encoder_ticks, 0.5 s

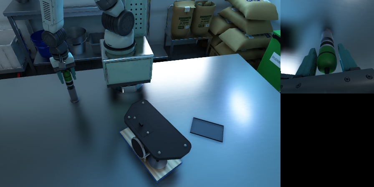R joints 51 29 -22 143 49 15 42, 98 -304 913, 1 0 -100, 33 -94 0, 49. Camera 883 -114 1517, -70 16 -69, 20 98 2
2628,2377,1794,3677,2607,2215,2522,49

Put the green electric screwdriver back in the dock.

2557,2341,1711,3674,2542,2271,2582,78
